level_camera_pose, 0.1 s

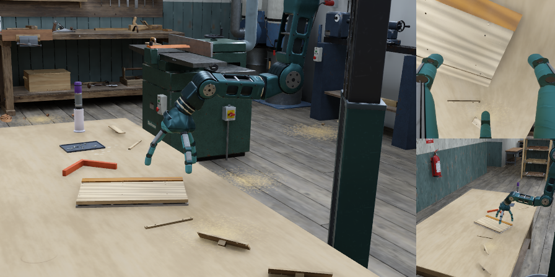R -77 489 1555, -3 99 -11, 100 2 -7, 148, tips 0 -84 153, 73 42 153, -73 42 153. Base. Camera 593, 1 26 97, 100 -3 0
R481622639497599489600502493148t500500500i500500500m500500500 B500500500

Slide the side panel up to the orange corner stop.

R481624641491599495599509506148
